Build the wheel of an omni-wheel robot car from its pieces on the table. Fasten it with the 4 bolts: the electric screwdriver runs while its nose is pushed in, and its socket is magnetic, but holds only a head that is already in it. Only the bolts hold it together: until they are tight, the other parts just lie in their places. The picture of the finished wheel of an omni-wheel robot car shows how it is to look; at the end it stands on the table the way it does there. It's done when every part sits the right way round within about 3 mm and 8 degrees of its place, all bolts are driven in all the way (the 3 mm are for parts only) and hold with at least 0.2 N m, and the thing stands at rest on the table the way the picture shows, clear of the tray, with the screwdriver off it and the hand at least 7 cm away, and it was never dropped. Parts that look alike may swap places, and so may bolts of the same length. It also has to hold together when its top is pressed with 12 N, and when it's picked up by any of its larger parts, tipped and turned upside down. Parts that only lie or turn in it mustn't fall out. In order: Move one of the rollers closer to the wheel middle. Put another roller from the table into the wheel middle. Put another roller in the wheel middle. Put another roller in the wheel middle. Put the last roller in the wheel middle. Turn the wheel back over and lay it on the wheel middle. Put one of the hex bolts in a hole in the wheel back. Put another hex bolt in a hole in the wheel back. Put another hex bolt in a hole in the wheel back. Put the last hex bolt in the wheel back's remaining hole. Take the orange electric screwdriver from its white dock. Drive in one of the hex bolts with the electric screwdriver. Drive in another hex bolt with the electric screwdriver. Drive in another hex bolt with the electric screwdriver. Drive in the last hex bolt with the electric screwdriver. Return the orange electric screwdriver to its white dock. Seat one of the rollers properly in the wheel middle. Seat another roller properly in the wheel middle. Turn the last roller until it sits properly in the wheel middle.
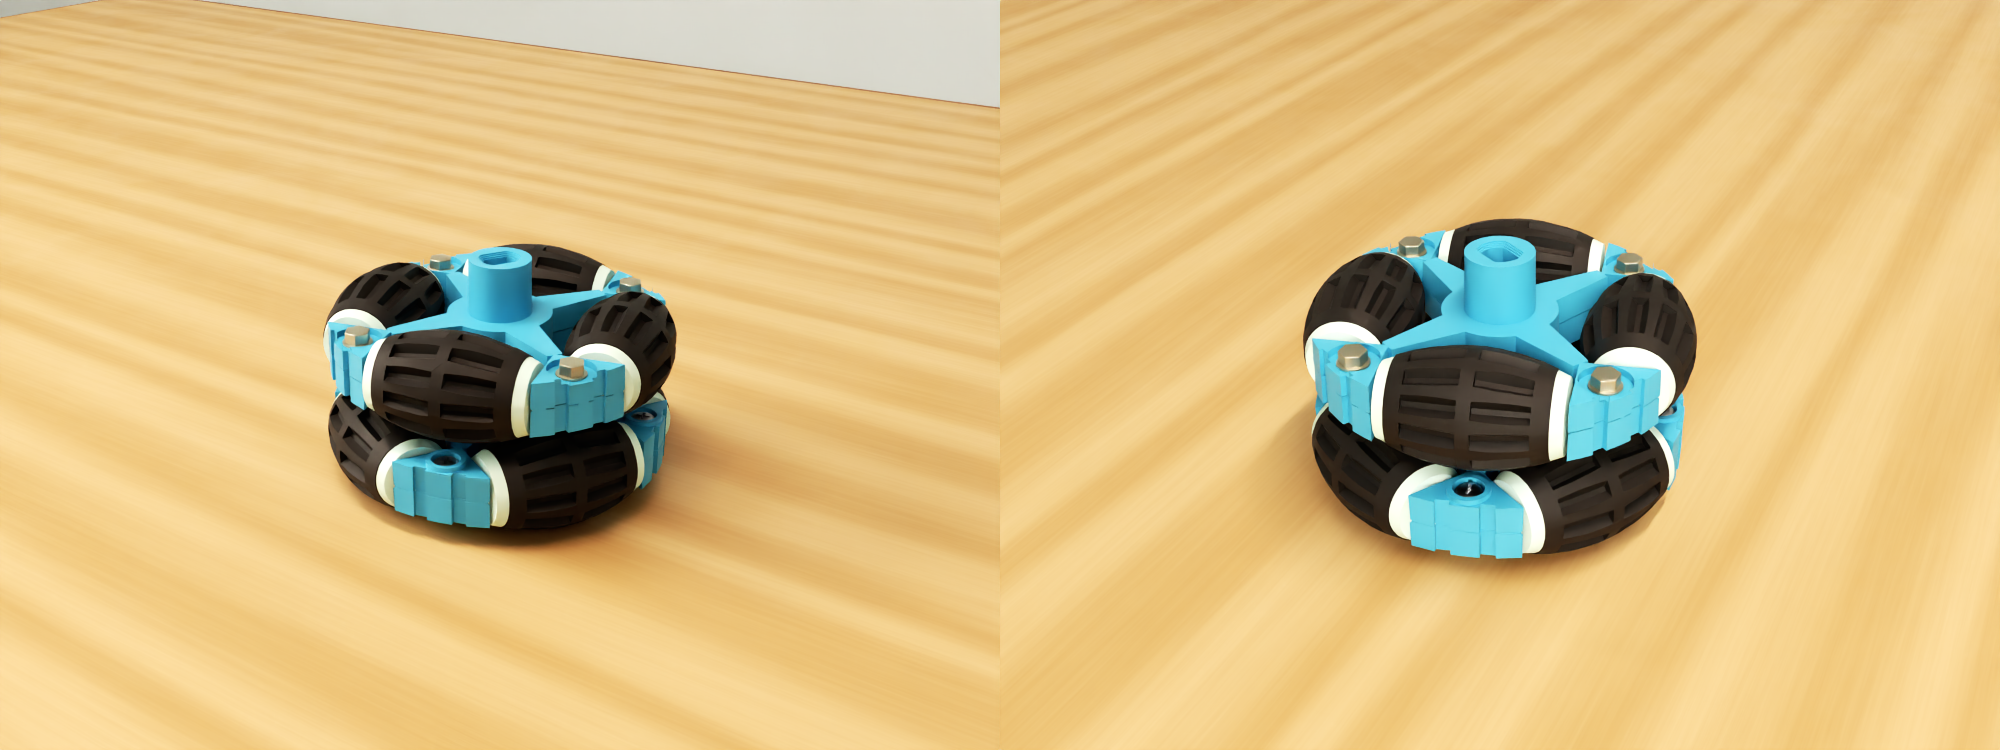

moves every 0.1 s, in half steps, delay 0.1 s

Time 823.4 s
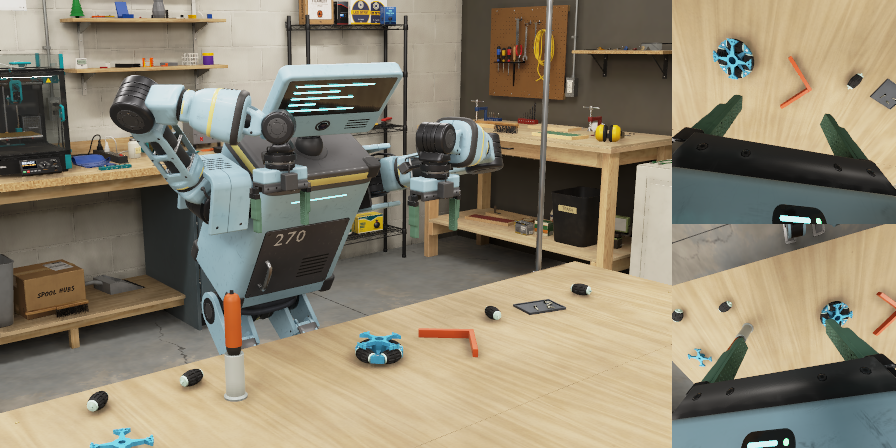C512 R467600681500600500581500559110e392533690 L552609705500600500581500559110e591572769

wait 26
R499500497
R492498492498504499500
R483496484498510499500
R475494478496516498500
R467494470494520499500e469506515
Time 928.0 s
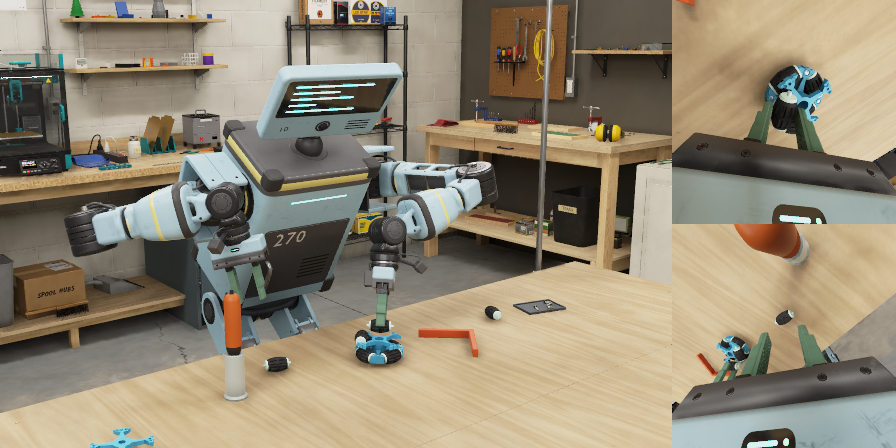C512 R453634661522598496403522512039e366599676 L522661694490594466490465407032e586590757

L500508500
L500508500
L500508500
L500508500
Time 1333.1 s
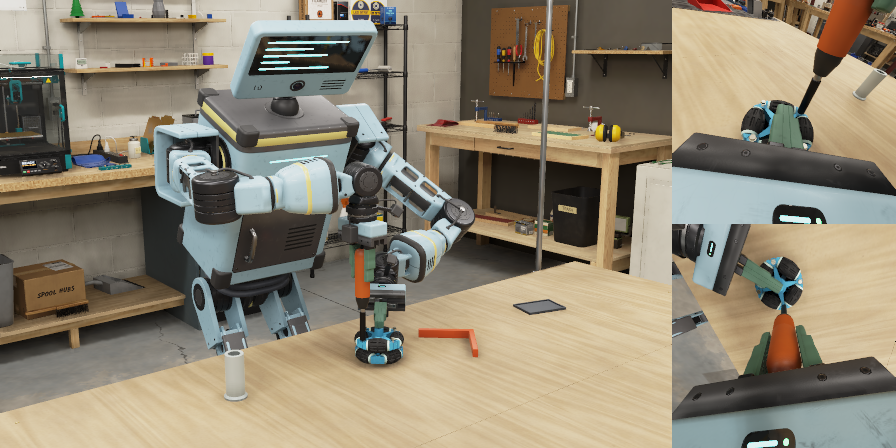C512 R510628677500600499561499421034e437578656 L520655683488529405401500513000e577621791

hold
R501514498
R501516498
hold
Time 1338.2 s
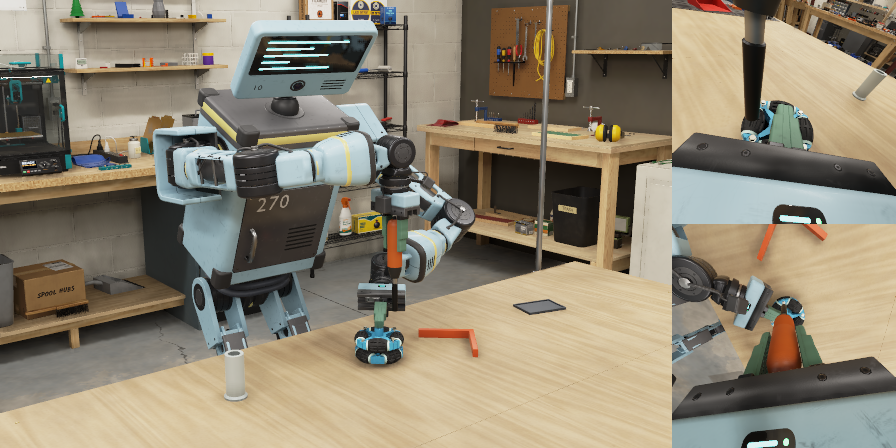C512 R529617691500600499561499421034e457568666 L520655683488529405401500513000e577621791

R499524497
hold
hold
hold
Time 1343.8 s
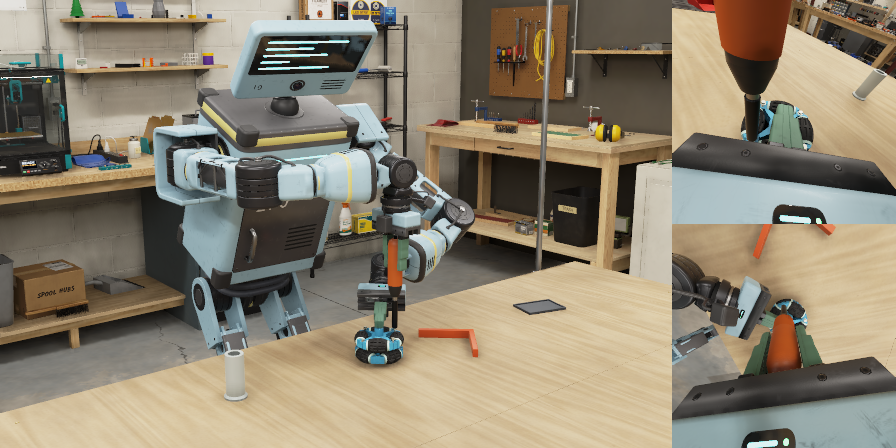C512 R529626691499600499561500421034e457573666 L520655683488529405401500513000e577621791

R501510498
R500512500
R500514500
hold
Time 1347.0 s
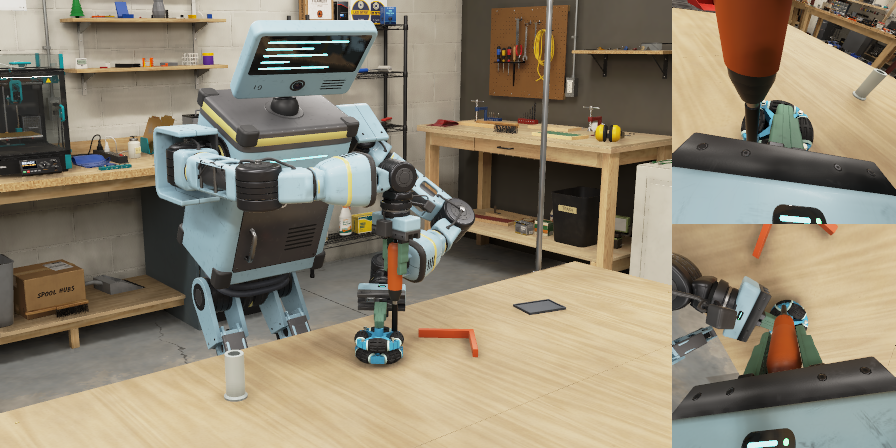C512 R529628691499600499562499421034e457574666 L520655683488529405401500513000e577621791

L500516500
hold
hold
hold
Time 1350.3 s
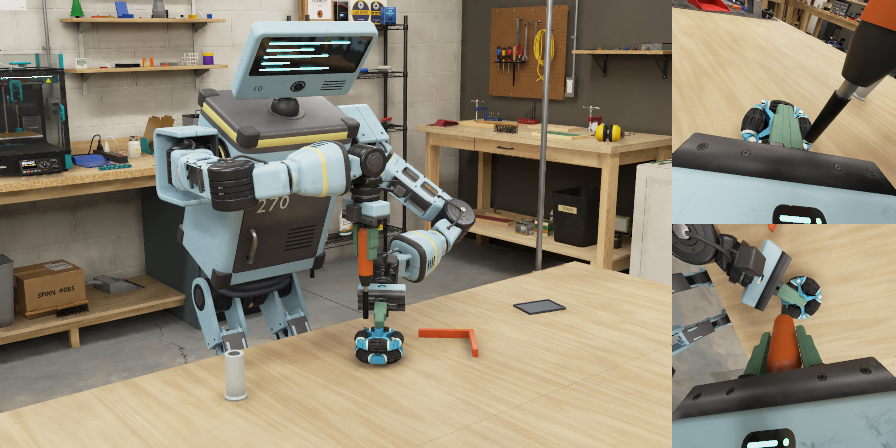C512 R512621693500600499561500421034e445572659 L520655683487529405401500513000e577621791

hold
R501498498
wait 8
R500502500
R500506500
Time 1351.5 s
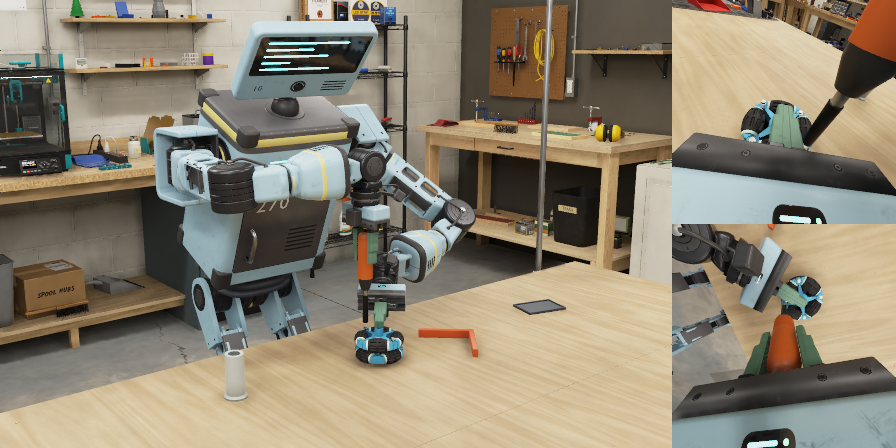C512 R512622693500600499561500421034e444573659 L520655683487529405401500513000e577621791

R500510500
R500512500
R501514498
R501514498
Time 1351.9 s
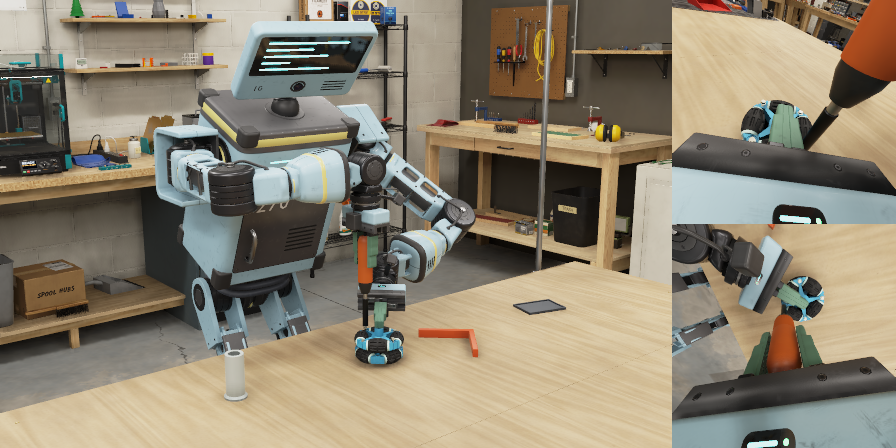C512 R512625694500600499561500421034e444574659 L520655683487529405401500513000e577621791

R501514498
R501514498
R501512498
R500512500
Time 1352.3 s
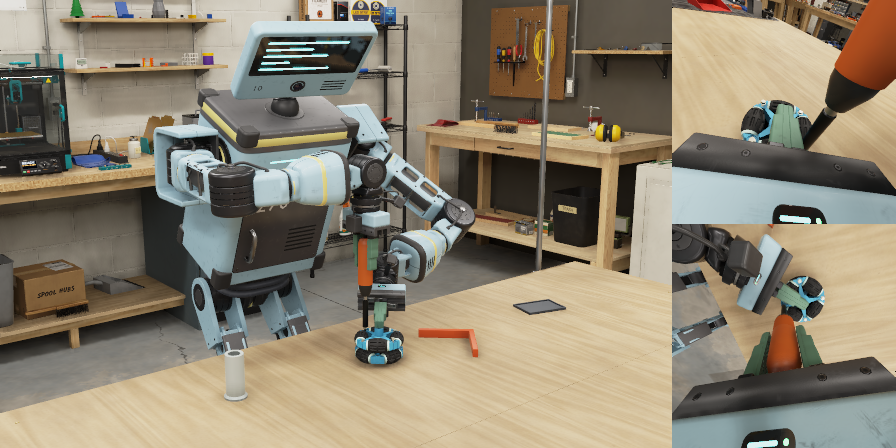C512 R512626693499600499561500421034e445575659 L520655683488529405401500513000e577621791

hold
R499512497
R501510498
R501512498
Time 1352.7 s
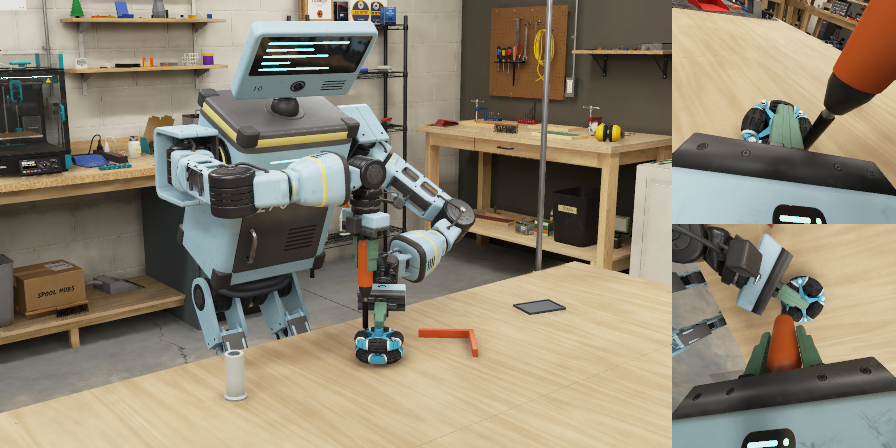C512 R512627693500600499561500421034e444575659 L520655683488529405401500513000e577621791

R501512498
R501512498
R501514498
hold
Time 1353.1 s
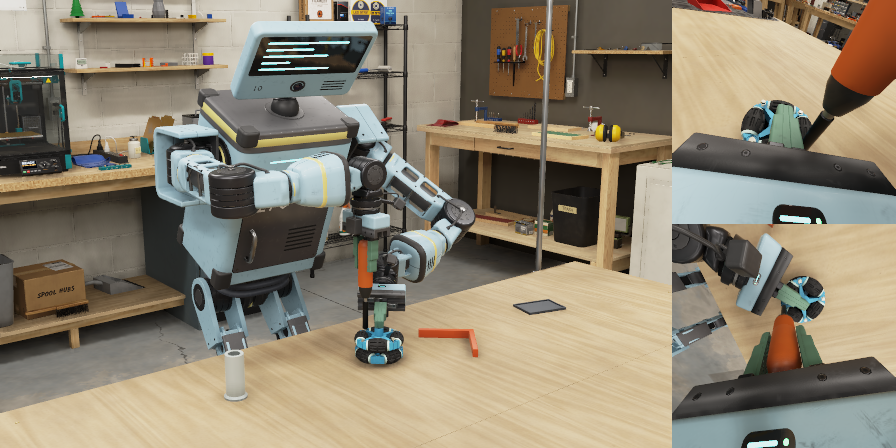C512 R512627693499600499561500421034e445576659 L520655683488529405401500513000e577621791

hold
hold
R498514499
hold
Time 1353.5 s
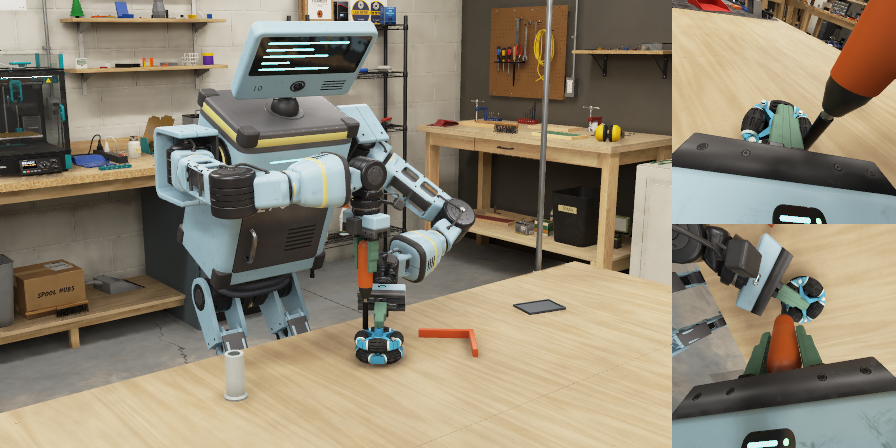C512 R512627694499600499561500421034e445576659 L520655683488529405401500513000e577621791

R501514498
R501514498
hold
hold
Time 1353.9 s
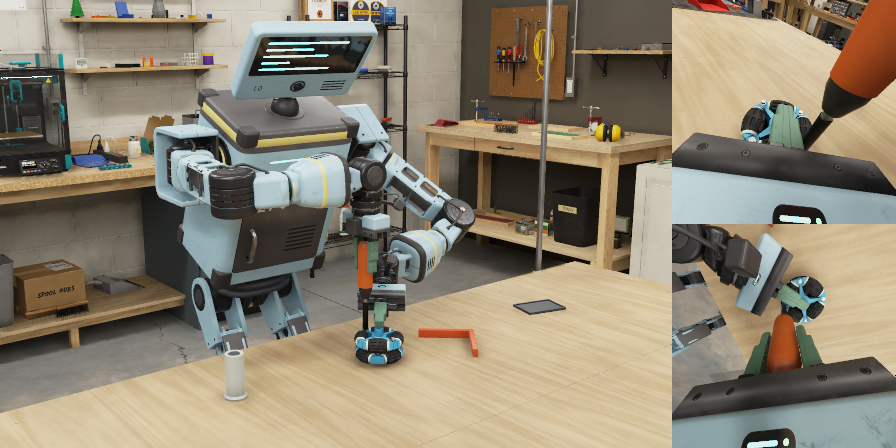C512 R512627694499600499561500421034e445576659 L520655683488529405401500513000e577621791

R501514498
hold
R500514500
hold
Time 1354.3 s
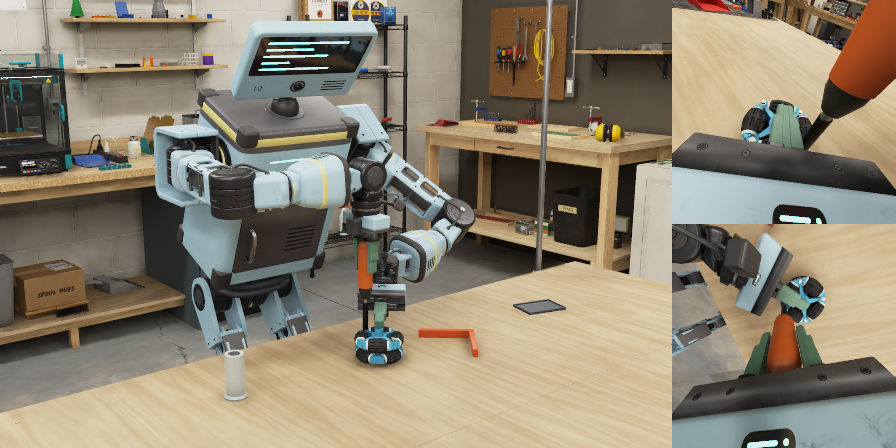C512 R512628693499600499561500421034e445576659 L520655683488529405401500513000e577621791

R501514498
R501514498
hold
hold
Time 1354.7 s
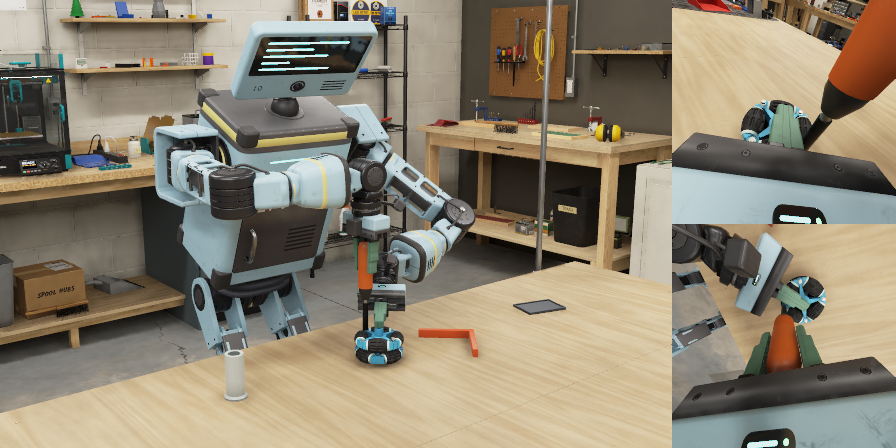C512 R512628694499600499561500421034e445576659 L520655683488529405401500513000e577621791

R501514498
hold
R500514500
hold
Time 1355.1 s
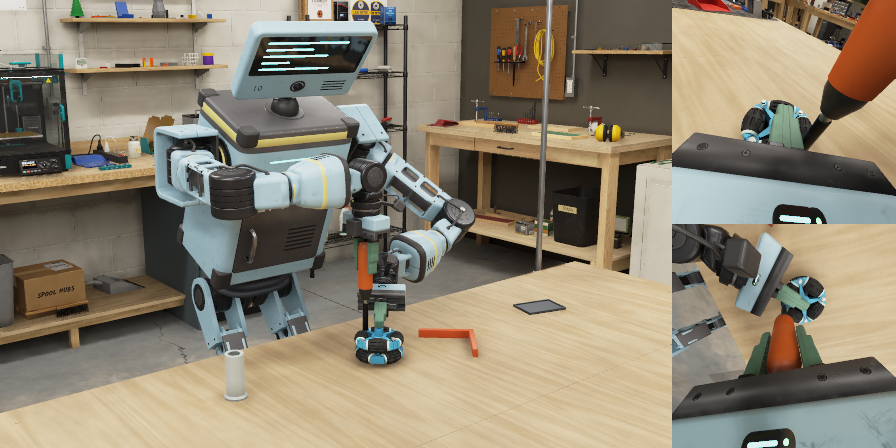C512 R512628693499600499561500421034e445576659 L520655683488529405401500513000e577621791

R501514498
R501514498
hold
hold
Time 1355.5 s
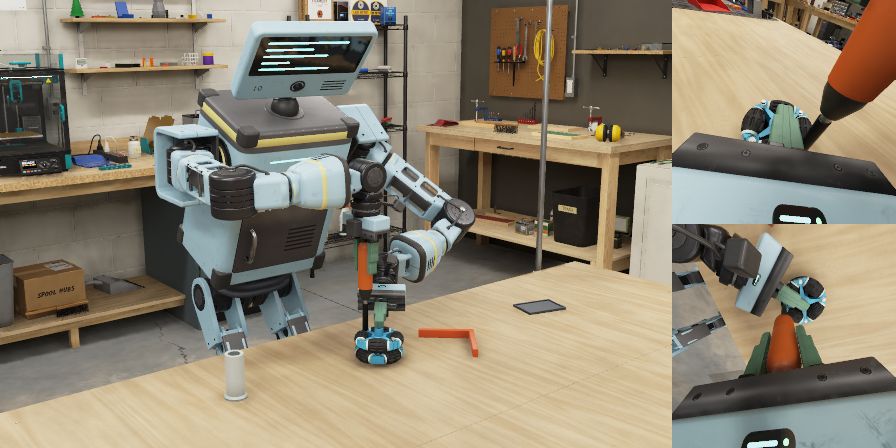C512 R512628694500600499562500422034e445576659 L520655683488529405401500513000e577621791

R501516498
hold
hold
R499514497
hold
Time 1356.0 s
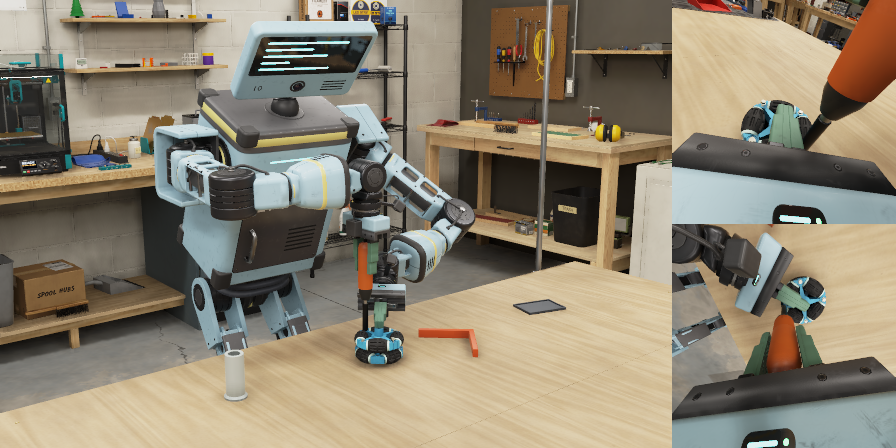C512 R512628694500600499562500421034e444576659 L520655683488529405401500513000e577621791

hold
R500516500
hold
hold
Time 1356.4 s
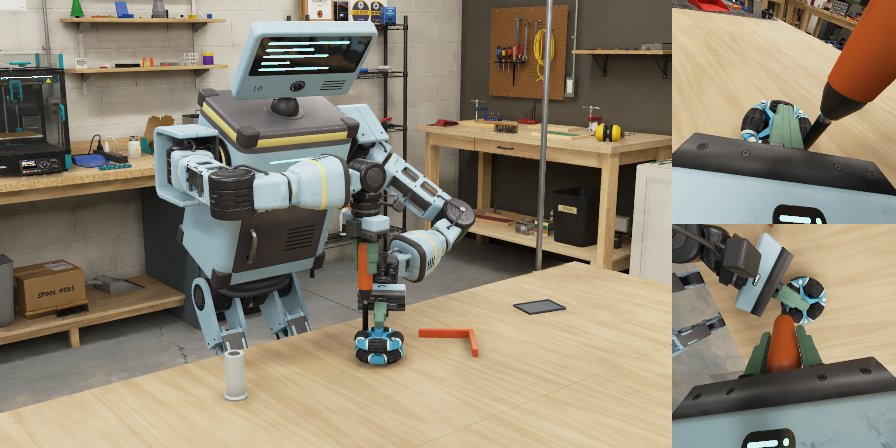C512 R512628694500600499561500421034e444576659 L520655683488529405401500513000e577621791

R501514498
hold
hold
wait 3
Re498566505
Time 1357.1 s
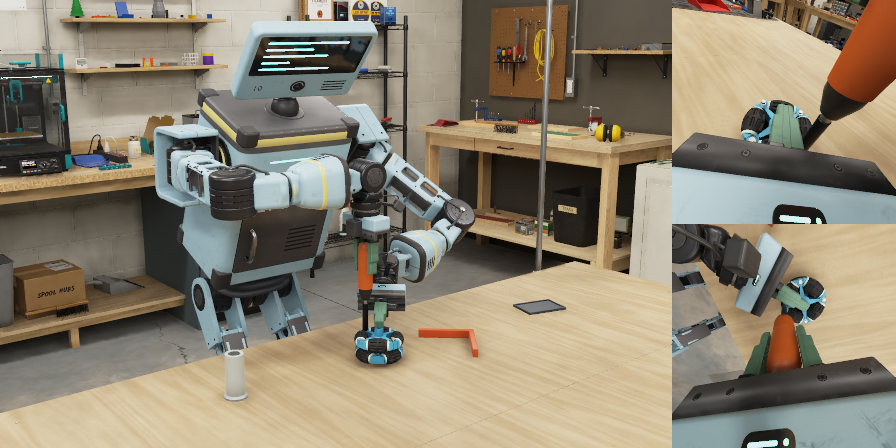C512 R512628694500600499561500421034e444576659 L520655683488529405401500513000e577621791

hold
R499510497
R499496497
R499474497
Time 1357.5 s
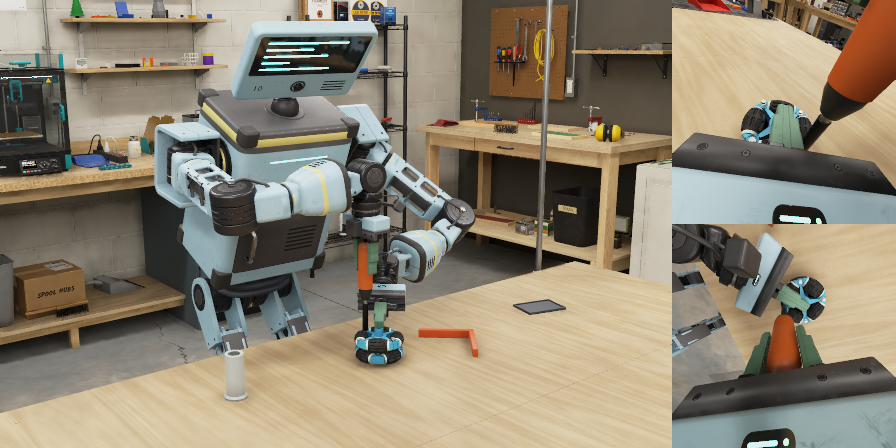C512 R512628694500600499561500421034e445584660 L520655683488529405401500513000e577621791

R503454493e501466498
R511434485e503438497
R525434467
R539446447
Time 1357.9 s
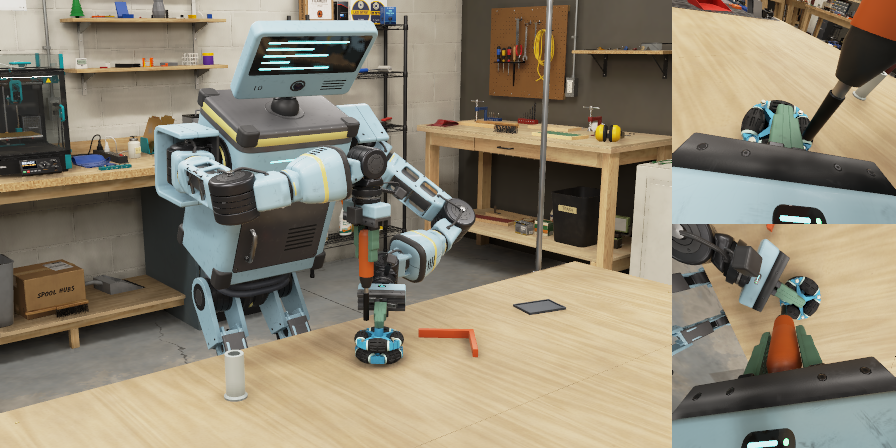C512 R513619692500600499561500421034e445576659 L520655683488529405401500513000e577621791

R549470434501500498500 L500518500
R550498430
R540526443
R526546466
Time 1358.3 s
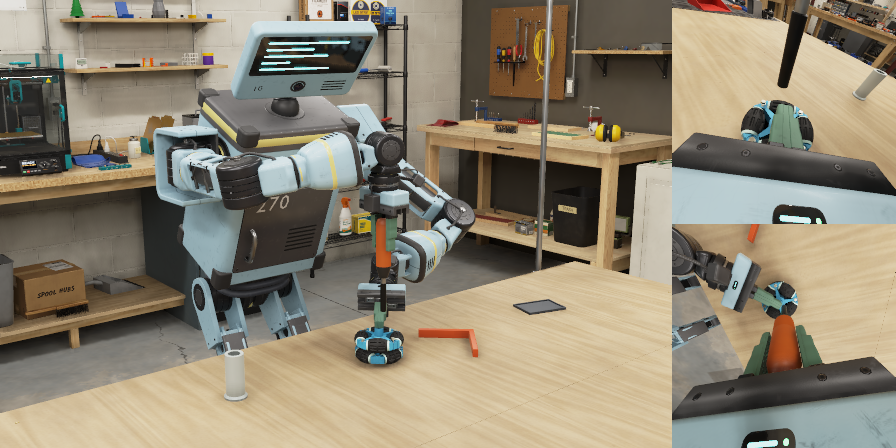C512 R523612679500600500561500421034e450571662 L520655683488529405401500513000e577621791

R512550483
R502540495
R501524498 L500516500
hold
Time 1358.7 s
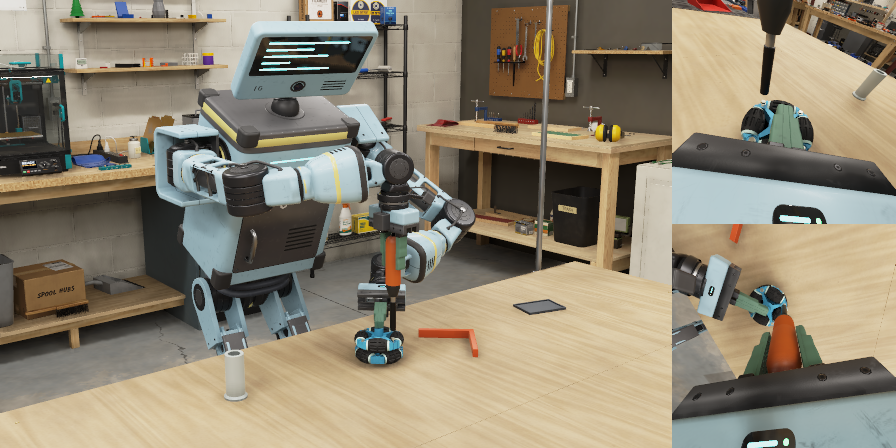C512 R526622675500600500561500421034e451575662 L520655683488529405401500513000e577622791

hold
hold
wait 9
R501504498
R501510498499500502500
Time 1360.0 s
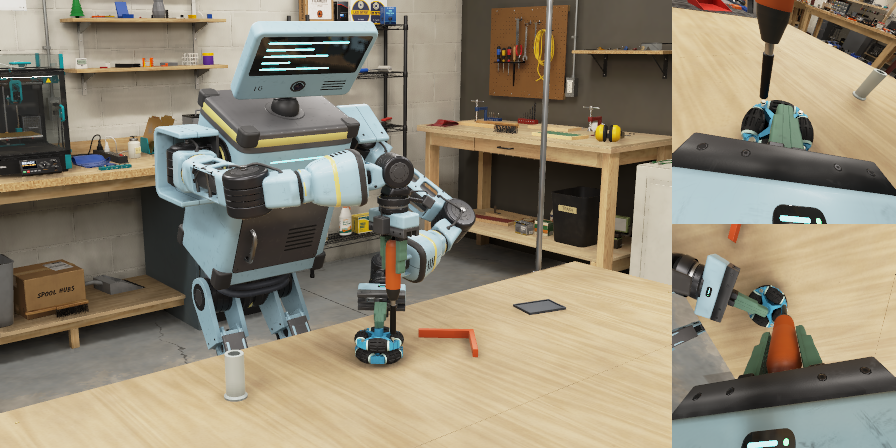C512 R527623675500600500561500421034e451576662 L520655683488529405401500513000e577621791

R500514500
R500512500
R501512498
R501514498
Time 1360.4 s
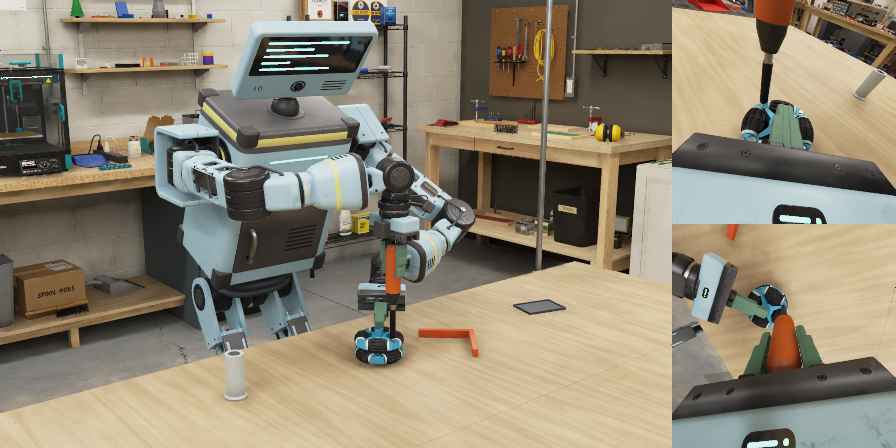C512 R527625675500600499561500421034e452577663 L520655683488529405401500513000e577621791

R499516497
hold
R499512497
R498514499
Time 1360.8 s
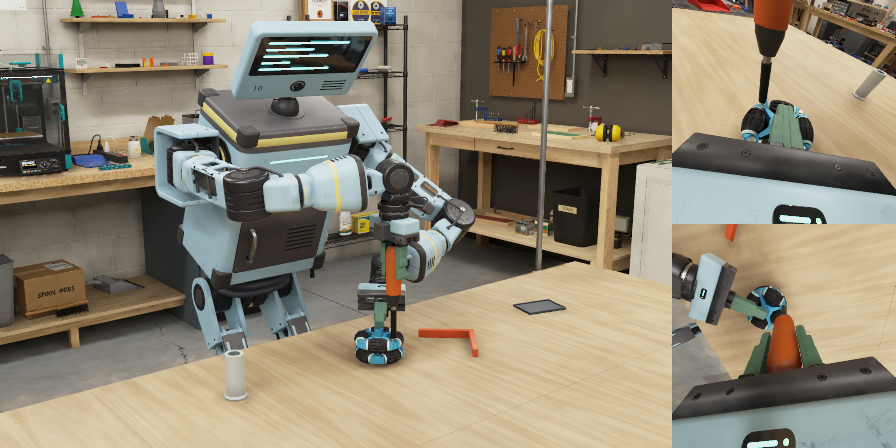C512 R527626675500600499561499421034e452578663 L520655683488529405401500513000e577621791

hold
R498512499
R499514497
R499514497
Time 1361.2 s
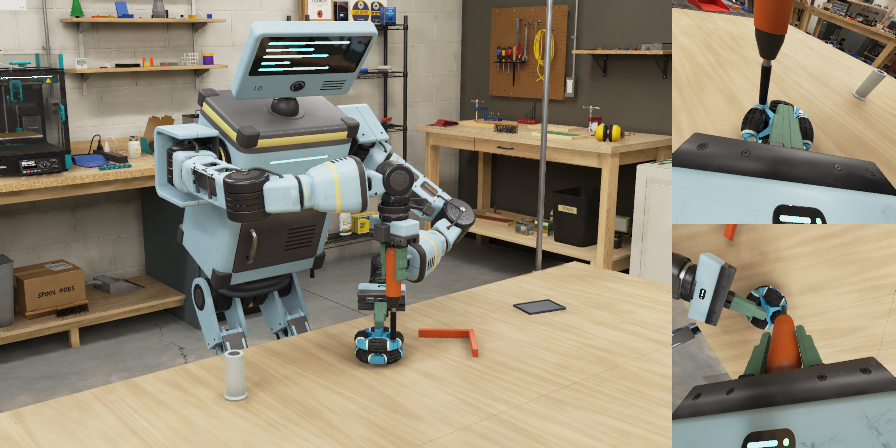C512 R527627675500600499561499421034e452578663 L520655683488529405401500513000e577621791

R498514499
R498516499
hold
hold
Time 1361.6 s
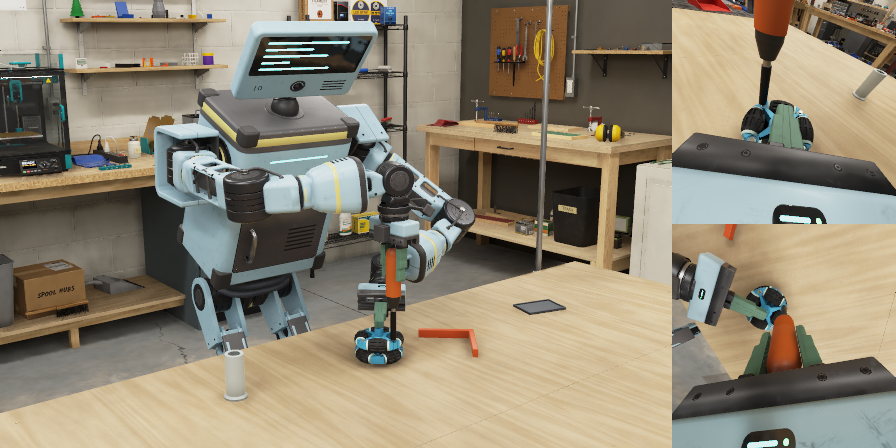C512 R527627675500600499561499421034e452578663 L520655683488529405401500513000e577621791

R499516497
hold
R498516499
R498516499
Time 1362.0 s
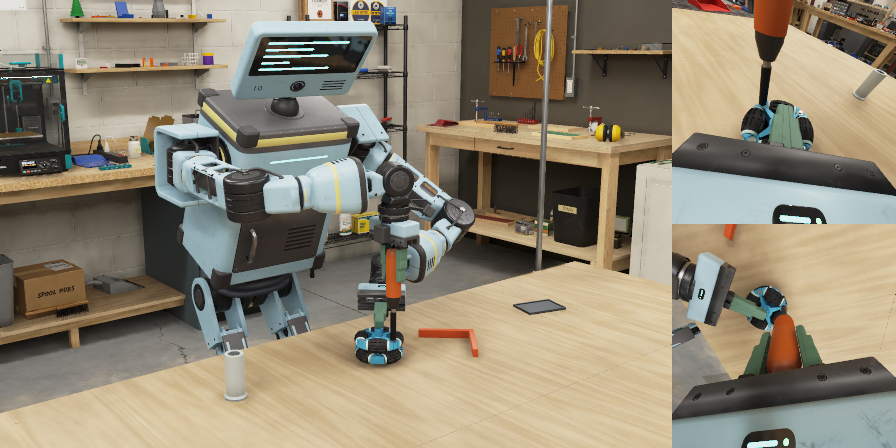C512 R527627675500600499561499421034e452578663 L520655683488529405401500513000e577621791

hold
R499516497
hold
R498516499
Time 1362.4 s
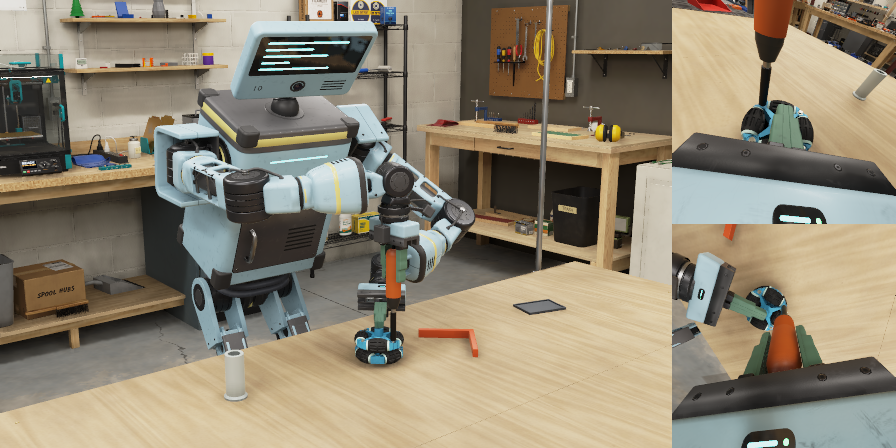C512 R527628675500600499561499421034e452578663 L520655683488529405401500513000e577621791

R498516499
hold
R499518497
hold
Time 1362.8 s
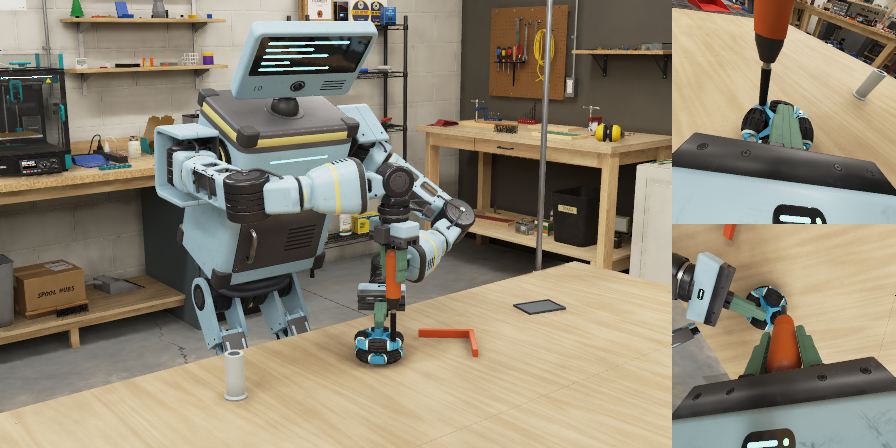C512 R527628675500600499561499421034e452579663 L520655683488529405401500513000e577621791

hold
R498516499
hold
hold
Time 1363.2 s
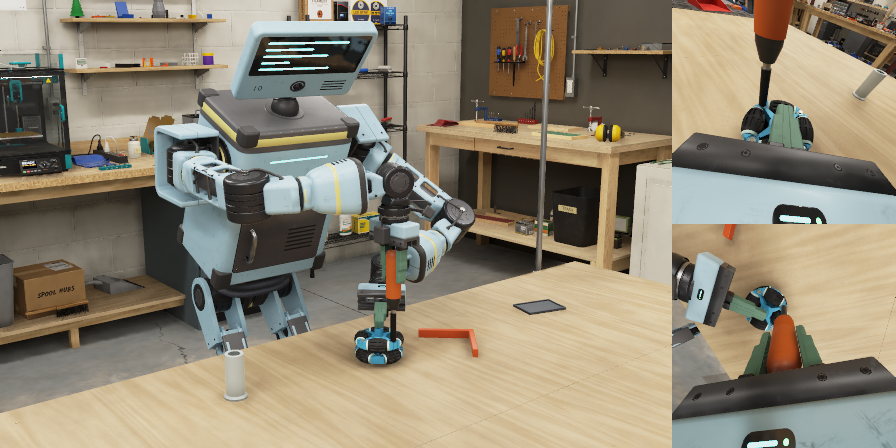C512 R527628675500600499561499421034e452579663 L520655683488529405401500513000e577621791

R499516497
hold
R498516499
R498516499
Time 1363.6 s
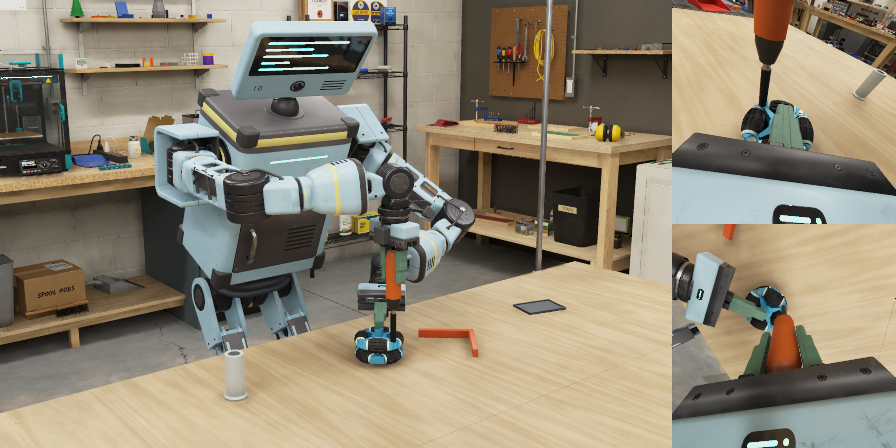C512 R527628675500600499561499421034e452579663 L520655683488529405401500513000e577621791

hold
R499518497
hold
hold
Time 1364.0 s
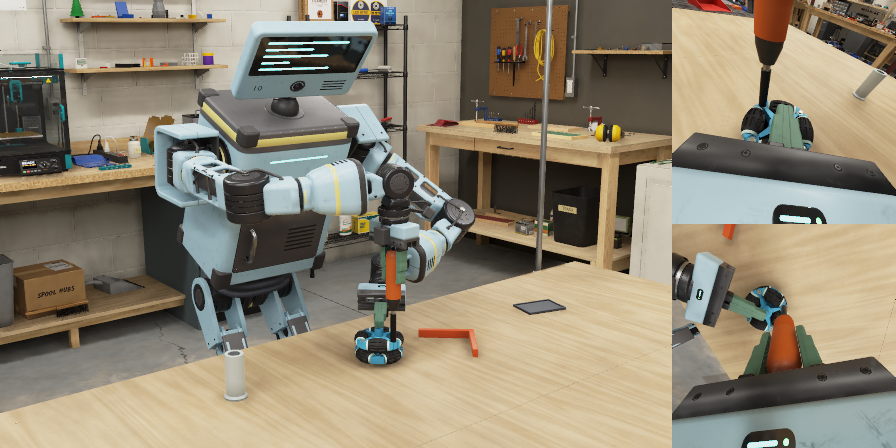C512 R527628675500600499561499421034e452579663 L520655683488529405401500513000e577621791

hold
hold
hold
hold
